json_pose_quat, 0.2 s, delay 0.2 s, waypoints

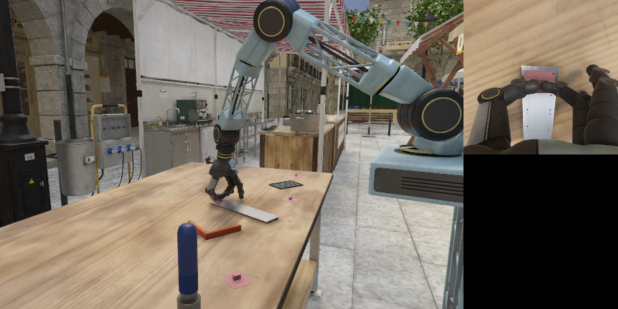R 768 -30 786, 17 -10 -98, -26 -96 5, 0, tips 0 -14 158, 30 95 176, 0 9 161, -30 95 176. Base. Camera 82 1012 1177, 51 -84 -16, -86 -52 0
{"arm": {"position": [0.768, -0.030, 0.786], "rotation": [0.039, 0.987, -0.127, 0.093], "gripper": 0.000, "thumb": [0.000, -0.014, 0.158], "index": [0.030, 0.095, 0.176], "middle": [0.000, 0.009, 0.161], "ring": [-0.030, 0.095, 0.176]}, "base": [0.000, 0.000, 0.000]}

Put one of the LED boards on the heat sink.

{"arm": {"position": [0.767, -0.031, 0.784], "rotation": [0.043, 0.987, -0.127, 0.092], "thumb": [0.000, -0.008, 0.155], "middle": [0.000, 0.000, 0.155]}}
